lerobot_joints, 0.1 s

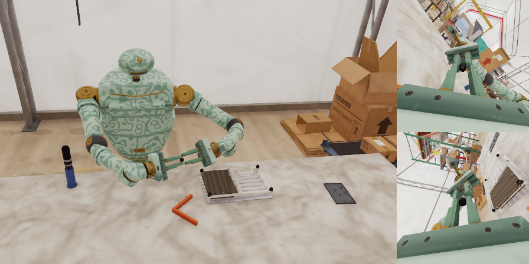R joints 82 -7 -50 39 -75 91 -45, 574 159 240, -36 93 0, 39 15 -91, 16. L joints 47 58 -31 104 -50 48 -45, 562 190 240, 36 -93 0, -72 -28 63, 26. Torso joints 211. Base. Camera 1696 5 1013, -85 17 -49, 18 98 4
{"right_j1.pos": 82.2, "right_j2.pos": -6.6, "right_j3.pos": -49.8, "right_j4.pos": 39.2, "right_j5.pos": -75.5, "right_j6.pos": 91.0, "right_j7.pos": -45.2, "right_grip.pos": 15, "left_j1.pos": 47.4, "left_j2.pos": 58.2, "left_j3.pos": -31.3, "left_j4.pos": 104.3, "left_j5.pos": -50.5, "left_j6.pos": 48.3, "left_j7.pos": -45.3, "left_grip.pos": 23, "t1.pos": 211.2, "forward.pos": 0.0, "left.pos": 0.0, "turn_left.pos": 0.0}

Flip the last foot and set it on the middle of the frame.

{"right_j1.pos": 82.1, "right_j2.pos": -6.6, "right_j3.pos": -49.8, "right_j4.pos": 39.3, "right_j5.pos": -75.5, "right_j6.pos": 91.0, "right_j7.pos": -45.2, "right_grip.pos": 0, "left_j1.pos": 48.5, "left_j2.pos": 57.3, "left_j3.pos": -32.3, "left_j4.pos": 104.1, "left_j5.pos": -51.3, "left_j6.pos": 47.5, "left_j7.pos": -44.2, "left_grip.pos": 23, "t1.pos": 211.2, "forward.pos": 0.0, "left.pos": 0.0, "turn_left.pos": 0.0}
